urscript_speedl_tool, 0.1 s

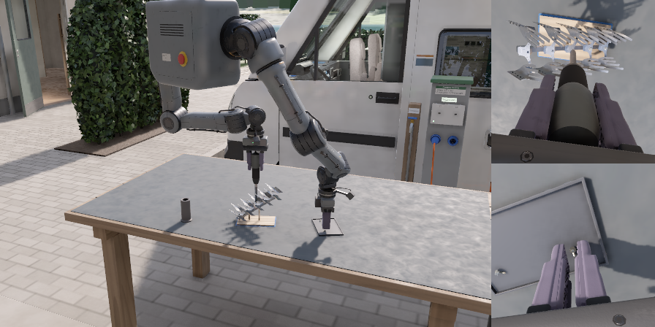R 304 787 1624, 0 100 -1, -9 -1 -100, 11. L 33 581 1732, 1 100 0, -99 1 16, 37. Base. Camera 820, 0 31 95, 100 1 0

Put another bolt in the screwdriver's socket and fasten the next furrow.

speedl(in_tool([0.005, 0.002, 0.025, 0.01, 0.00, -0.04]), a=5) # right
rq_move(224) # right
speedl(in_tool([0.000, 0.000, 0.000, 0.00, 0.00, 0.00]), a=5) # left
rq_move(255) # left
set_base([0.000, 0.000, 0.00])
